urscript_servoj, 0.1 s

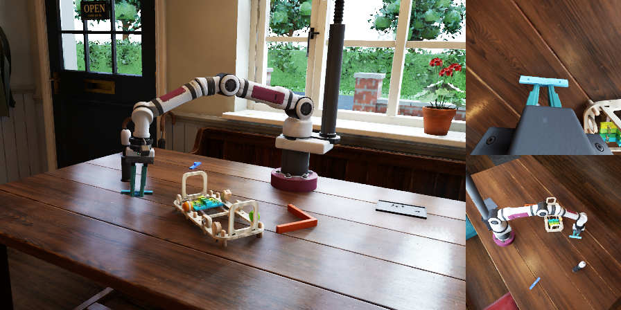R joints 34 69 45 -21 72 82, 479 -329 45, 7 -6 -100, -69 71 -9, 17. Camera 1375 488 471, -85 -46 -24, -49 87 3
servoj([0.5960, 1.1970, 0.7848, -0.3690, 1.2606, 1.4324])
rq_move(202)

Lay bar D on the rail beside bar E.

servoj([0.5857, 1.2012, 0.7745, -0.4098, 1.3096, 1.2779])
rq_move(233)
